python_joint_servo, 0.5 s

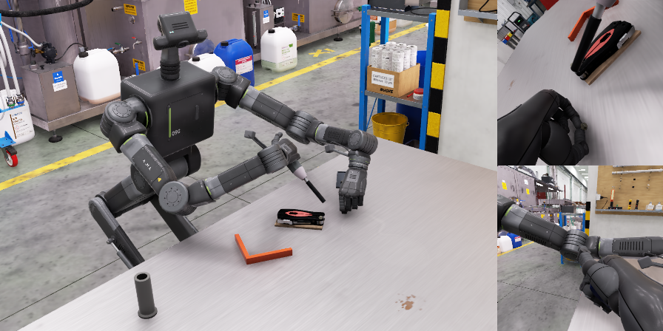R joints 65 4 -42 77 105 -87 -20, 413 108 139, -64 29 -71, 5 94 35, 0, tips 55 100 78, 21 42 79, 5 39 78, -11 38 78, -29 50 79. L joints 69 23 -39 55 76 -80 -56, 647 175 -5, 0 0 -100, -33 95 0, 0, tips 17 -40 105, 19 -54 107, 7 -45 63, -10 -43 56, -22 -42 51. Torso joints 179. Base. Camera 1614 -1186 973, -64 63 -44, 72 70 -5
right.servo_j([1.131, 0.071, -0.734, 1.345, 1.835, -1.527, -0.350])
right.gripper.move(0.000)
right.move_thumb(0.055, 0.100, 0.078)
right.move_index(0.021, 0.042, 0.079)
right.move_middle(0.005, 0.039, 0.078)
right.move_ring(-0.011, 0.038, 0.078)
right.move_little(-0.029, 0.050, 0.079)
left.servo_j([1.213, 0.403, -0.675, 0.966, 1.319, -1.392, -0.981])
left.gripper.move(0.000)
left.move_thumb(0.017, -0.040, 0.105)
left.move_index(0.019, -0.054, 0.107)
left.move_middle(0.007, -0.045, 0.063)
left.move_ring(-0.010, -0.043, 0.056)
left.move_little(-0.022, -0.042, 0.051)
torso.move(0.179)
base.move(0.000, 0.000, 0.000)

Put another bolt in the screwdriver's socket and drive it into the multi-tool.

right.servo_j([1.140, 0.049, -0.881, 1.386, 1.681, -1.593, -0.581])
right.move_index(0.021, 0.042, 0.076)
right.move_middle(0.005, 0.041, 0.074)
right.move_ring(-0.011, 0.039, 0.074)
left.servo_j([1.205, 0.405, -0.676, 0.969, 1.317, -1.388, -0.978])
left.gripper.move(0.001)
left.move_thumb(0.018, -0.044, 0.104)
left.move_index(0.020, -0.049, 0.104)
